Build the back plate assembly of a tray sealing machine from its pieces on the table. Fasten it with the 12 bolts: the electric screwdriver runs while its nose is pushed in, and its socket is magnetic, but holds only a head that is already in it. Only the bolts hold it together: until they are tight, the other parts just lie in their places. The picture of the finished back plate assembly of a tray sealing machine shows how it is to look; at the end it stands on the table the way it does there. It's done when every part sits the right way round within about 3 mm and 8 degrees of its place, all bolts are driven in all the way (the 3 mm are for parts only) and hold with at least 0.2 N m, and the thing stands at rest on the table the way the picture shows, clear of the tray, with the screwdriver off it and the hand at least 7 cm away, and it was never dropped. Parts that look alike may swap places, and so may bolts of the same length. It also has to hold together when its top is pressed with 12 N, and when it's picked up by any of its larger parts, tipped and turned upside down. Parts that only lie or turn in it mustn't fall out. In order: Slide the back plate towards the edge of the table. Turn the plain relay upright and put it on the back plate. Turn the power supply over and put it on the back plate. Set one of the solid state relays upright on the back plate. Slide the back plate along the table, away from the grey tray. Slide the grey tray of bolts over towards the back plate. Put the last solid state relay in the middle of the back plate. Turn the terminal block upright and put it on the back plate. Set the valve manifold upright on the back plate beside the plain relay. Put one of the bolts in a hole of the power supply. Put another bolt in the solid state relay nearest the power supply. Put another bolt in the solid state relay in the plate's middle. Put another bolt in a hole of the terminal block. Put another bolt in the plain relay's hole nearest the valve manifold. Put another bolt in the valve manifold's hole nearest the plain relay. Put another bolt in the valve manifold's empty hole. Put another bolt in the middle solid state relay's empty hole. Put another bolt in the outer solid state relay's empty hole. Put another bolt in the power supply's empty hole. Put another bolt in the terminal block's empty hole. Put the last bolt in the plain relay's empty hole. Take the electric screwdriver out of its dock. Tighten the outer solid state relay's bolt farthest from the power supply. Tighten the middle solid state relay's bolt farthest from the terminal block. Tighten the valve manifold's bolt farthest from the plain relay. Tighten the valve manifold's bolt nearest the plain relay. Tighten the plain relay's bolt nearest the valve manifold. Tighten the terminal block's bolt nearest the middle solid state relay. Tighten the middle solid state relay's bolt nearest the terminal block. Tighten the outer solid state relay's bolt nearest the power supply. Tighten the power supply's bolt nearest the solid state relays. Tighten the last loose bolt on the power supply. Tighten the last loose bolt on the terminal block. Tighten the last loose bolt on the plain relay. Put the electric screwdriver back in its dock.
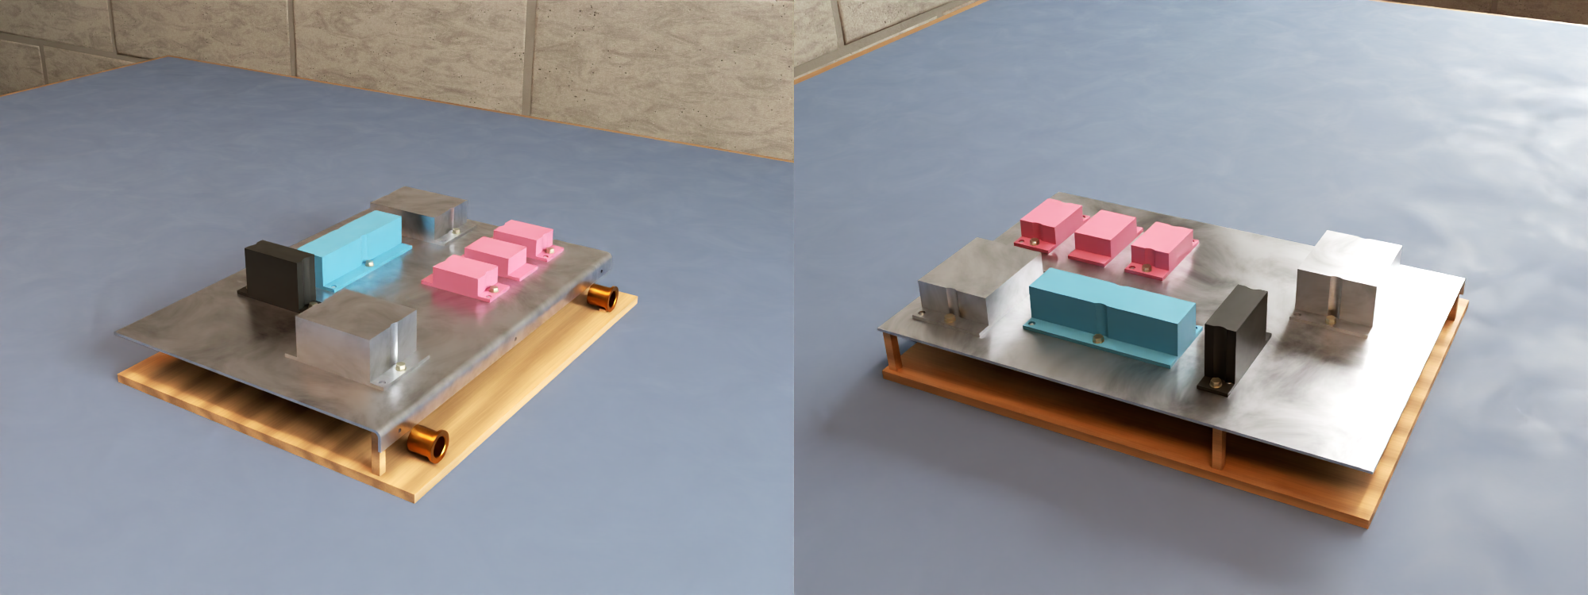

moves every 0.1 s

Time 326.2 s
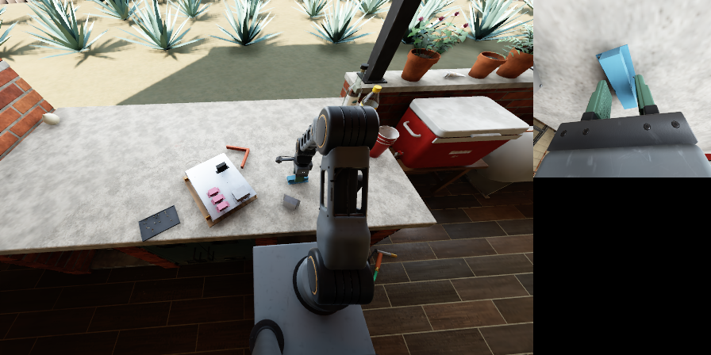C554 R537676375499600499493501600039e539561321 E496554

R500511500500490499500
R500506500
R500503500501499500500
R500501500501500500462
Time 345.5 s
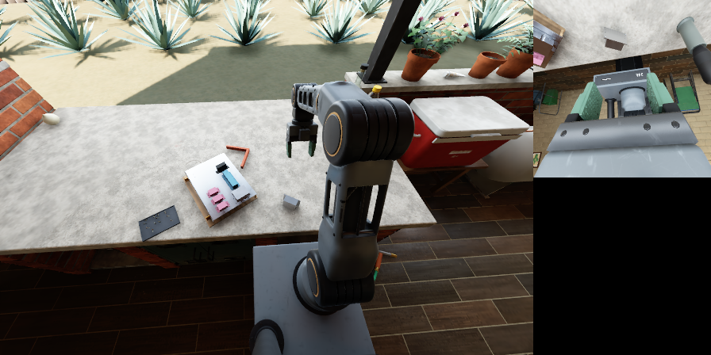C554 R531621361503591458600501509070e536547302 E496554

R509497500
R504499500
hold
hold
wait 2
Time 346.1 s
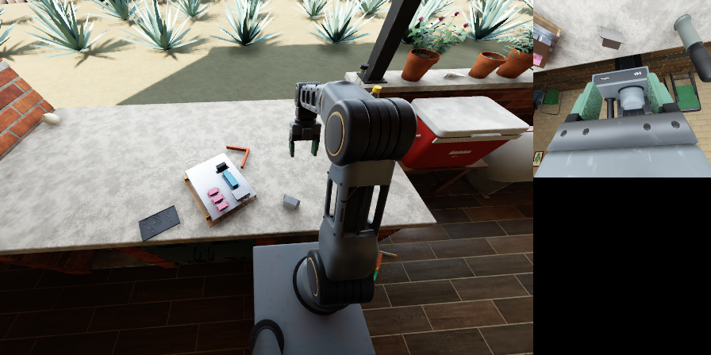C554 R533621361503591458600500508070e537547302 E496554

B499500500
B490500500
B476500500
R500498497500500500500 B461500500
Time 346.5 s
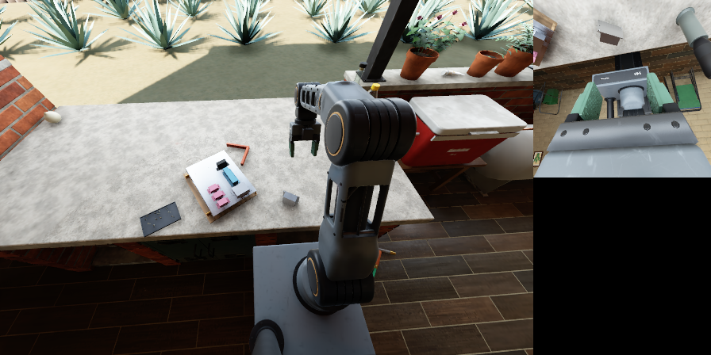C554 R533621360503591458600500508070e537547302 E496554

B451500500
B446500500
R500500500 B446500499
B451500499
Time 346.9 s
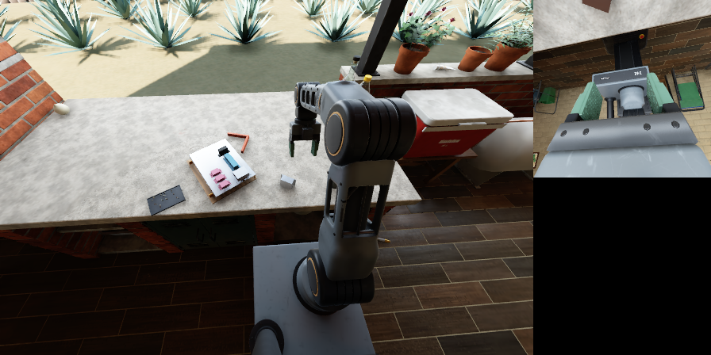C554 R532621361503591458600500508070e537547305 E496554

B461500500
B476500500
B491500501
R499501502 B499500504
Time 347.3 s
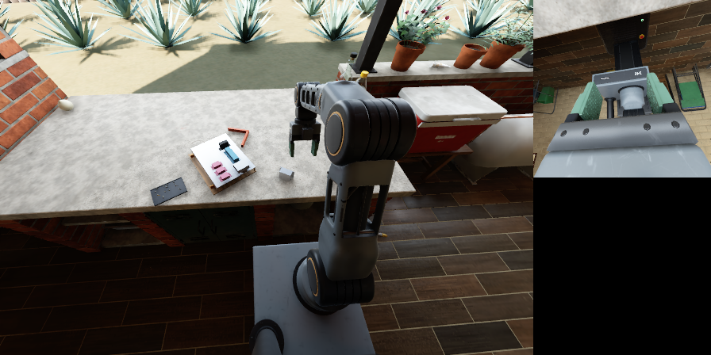C554 R532621361503591458600500508070e537547303 E496554

R496501501500499500500 B501500511
R492499499500498500500 B500500519
R489500499500497500500 B500500526
R488500499500497500500 B500500532
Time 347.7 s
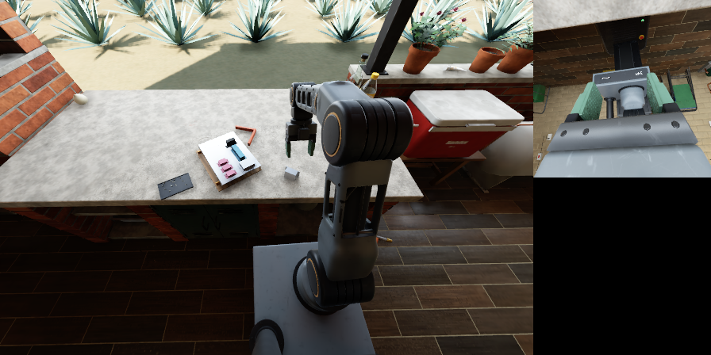C554 R529621360504591458599500511070e537547302 E496554

R488500498500497500500 B500500538
R489500498500497500500 B500500544
R489500498500497500500 B500500549
R490500499500498500500 B500500554
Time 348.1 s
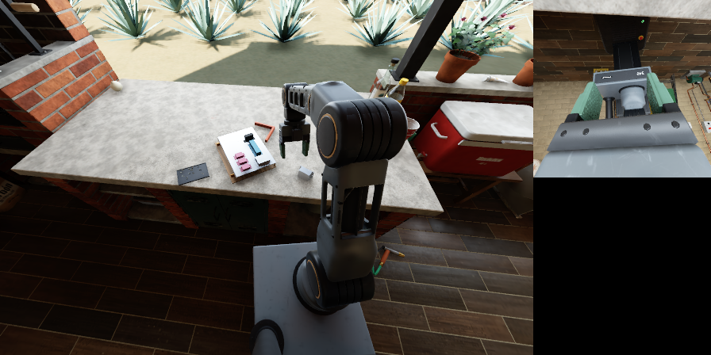C554 R524621360506591458599500516070e535547302 E496554

R491500499500498500500 B500500560
R491500499500497500500 B500500565
R491500498 B500500569
R492499498500498500500 B500500572
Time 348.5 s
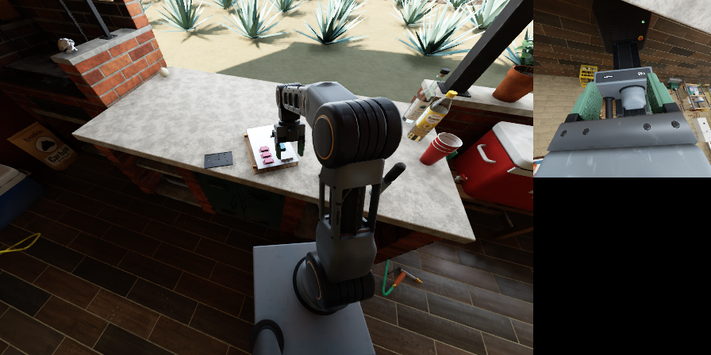C554 R520621359508591458598500519070e532547302 E496554

R493499499500498500500 B500500576
R493500499500498500500 B500500579
R494500498 B500500581
R496500498500499500500 B500500583
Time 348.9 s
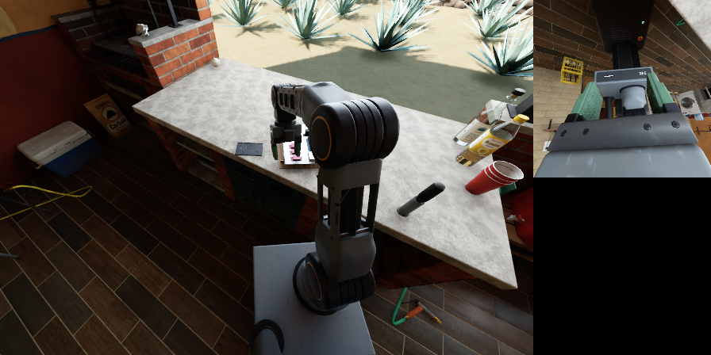C554 R517621358509591459598500521070e533547302 E496554

R496500499 B500500585
R497500500500499500500 B500500585
R498500500 B500500585
B500500584
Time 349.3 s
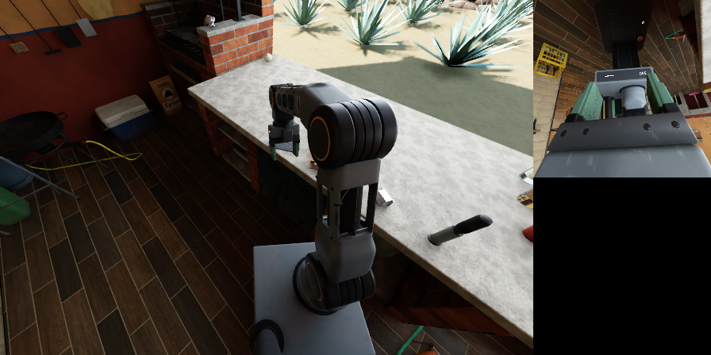C554 R516621358510591459597500522070e532547302 E496554

B500500584
R502500500 B500500582
B500500580
R503500501500501500500 B500500577
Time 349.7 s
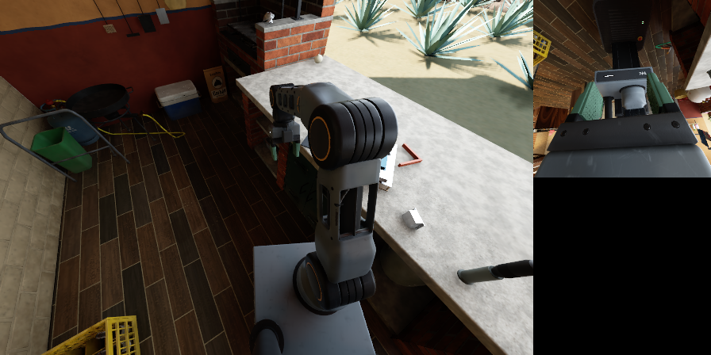C554 R517621358509591459597500522070e532547302 E496554

R504500501 B500500574
R506500501500501501500 B500500570
R507500501500502501500 B500500565
R507500501500502500500 B500500561
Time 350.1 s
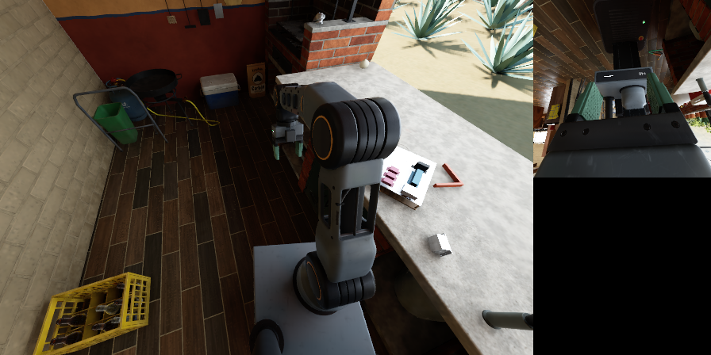C554 R519621359508591458598501520070e533547302 E496554

R508500502500502500500 B500500556
R509500502500502500500 B500500551
R509500502500502500500 B500500544
R510500501500503500500 B500500538
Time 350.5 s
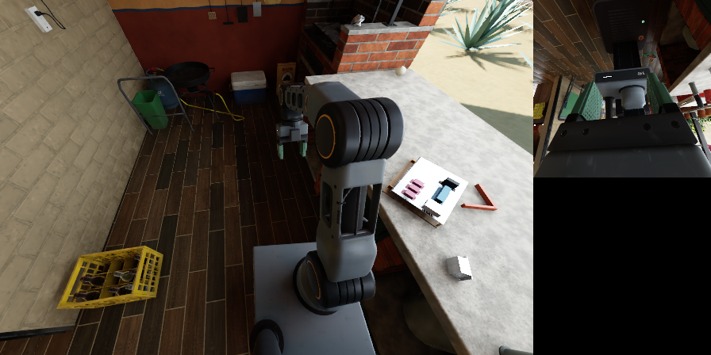C554 R523621360506591458599501517070e534547302 E496554

R511500501500503500500 B500500532
R511499502500503500500 B500500526
R511499502500503500500 B500500519
R512500501500503500500 B500500512
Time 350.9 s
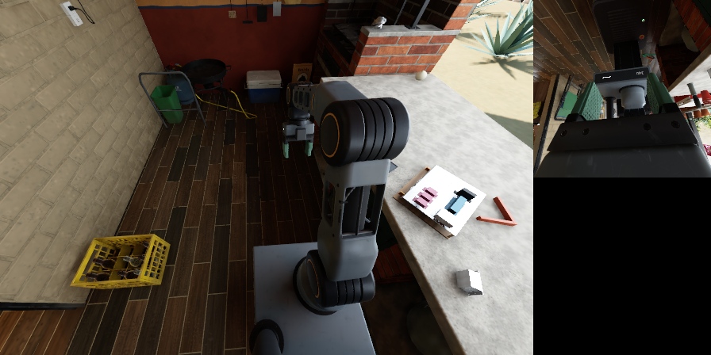C554 R528621360504591458599501512070e535547302 E496554

R512500501500503500500
R511500501500503500500 B505500501
R509500501 B515500500
R506501502500501499500 B528500499
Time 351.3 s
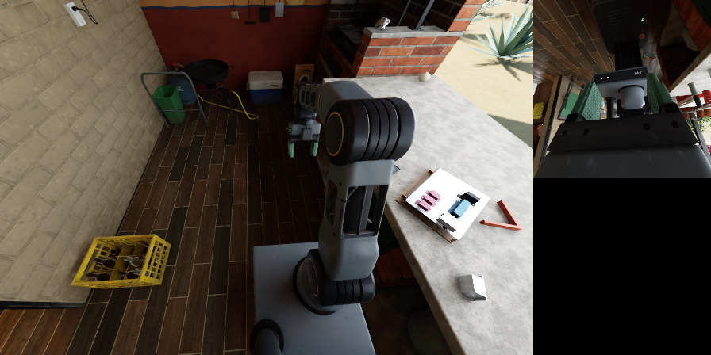C554 R532620361503591458600501509070e537547303 E496554

B540500499
B549500499
B556500500
B561500500
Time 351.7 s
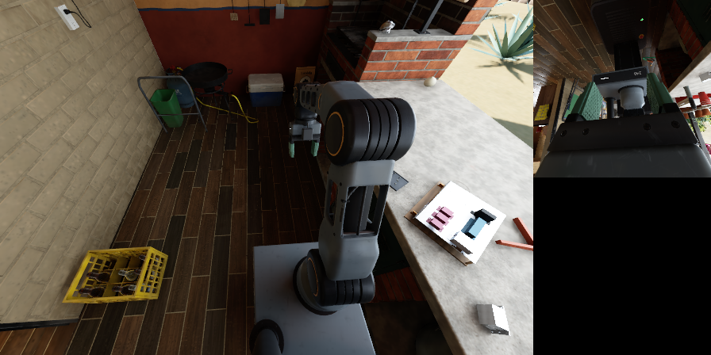C554 R532621361503591458600500508070e537547299 E496554

B564500500
B564499499
B560499499
B554500501
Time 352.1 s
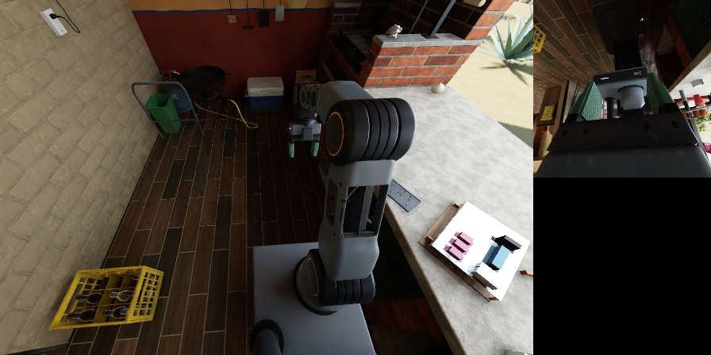C554 R532621360503591458600500508070e537547299 E496554

B546500503
B536500501
B524500499
B511500500
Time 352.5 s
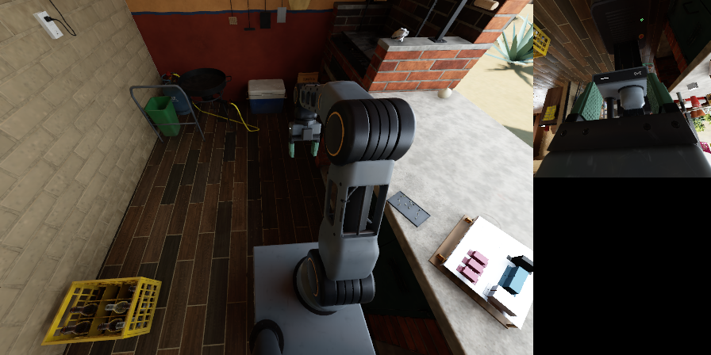C554 R532621360503590458600500508070e537547302 E496554

R501499499 B502500497
R504499499500501501500 B499500491
R508500500500502501500 B499500484
R511501501500503500500 B500500476
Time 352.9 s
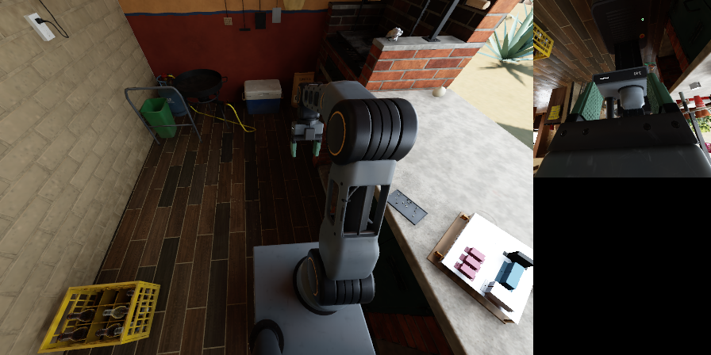C554 R535621361502591458600501506070e537547302 E496554

R512500500500503500500 B500500470
R512500501500503500500 B500500464
R511500501500503500500 B500500458
R511500500500503500500 B500500452
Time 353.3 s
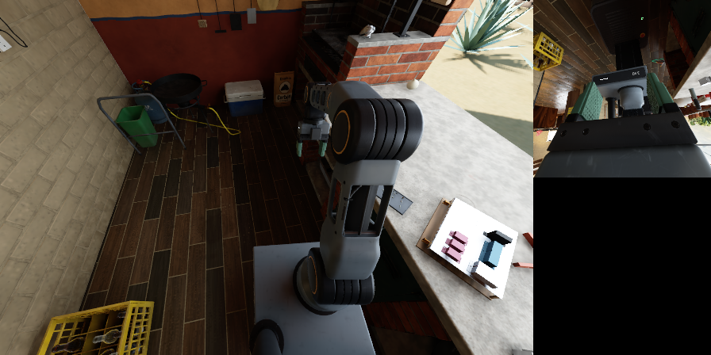C554 R540621361500591458600501502070e539547303 E496554

R511500500500503500500 B500500447
R511500500500503500500 B500500442
R510500500500502500500 B500500437
R509500499500502500500 B500500432
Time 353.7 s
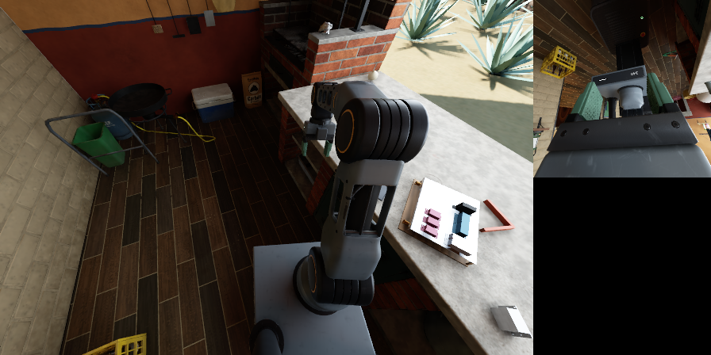C554 R544621361498590457600501498070e542547303 E496554

R508499499500502499500 B500500428
R508500500500502499500 B500500424
R507500500500502500500 B500500422
R506500499 B500500419
